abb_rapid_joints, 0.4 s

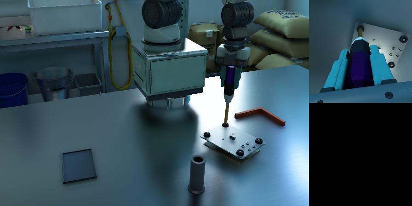R joints -27 25 -12 130 11 26 53, 342 78 959, 0 0 -100, 72 69 0, 32. Camera 1160 -483 1364, -84 30 -44, 34 94 -1
MoveAbsJ [-27.4,24.8,-11.6,129.9,11.1,26.4,52.8], vmax, fine, tool0;
g_MoveTo 32.3;

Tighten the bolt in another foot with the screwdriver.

MoveAbsJ [-28.0,25.0,-11.7,129.7,11.1,26.3,53.3], vmax, fine, tool0;
g_MoveTo 0.0;
